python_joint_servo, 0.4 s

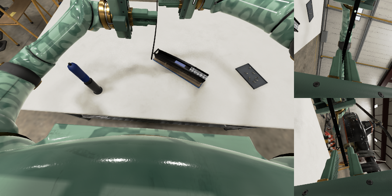R joints 98 30 -94 65 -15 68 153, 619 -20 290, -6 100 0, 0 0 100, 20. L joints 66 39 -52 105 146 -48 41, 503 7 290, -1 -100 0, 0 0 100, 6. Torso joints 233. Base. Camera 168 4 480, 36 2 -93, 7 -100 0
right.servo_j([1.717, 0.518, -1.643, 1.141, -0.266, 1.193, 2.668])
right.gripper.move(0.020)
left.servo_j([1.159, 0.681, -0.914, 1.836, 2.549, -0.835, 0.711])
left.gripper.move(0.006)
torso.move(0.233)
base.move(0.000, 0.000, 0.000)

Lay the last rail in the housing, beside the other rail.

right.servo_j([1.715, 0.505, -1.640, 1.149, -0.259, 1.166, 2.676])
left.gripper.move(0.000)
